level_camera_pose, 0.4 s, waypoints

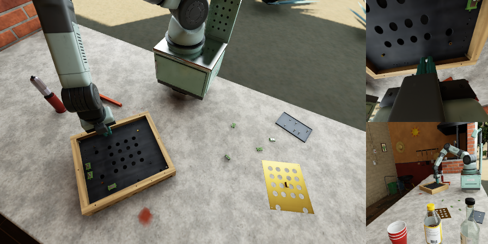R -257 572 316, -5 99 10, -89 0 -45, 6. Camera 644, 5 84 54, 100 -6 0
R436643329495599510411500455006

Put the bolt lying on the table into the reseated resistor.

R435643329494599511411500455000
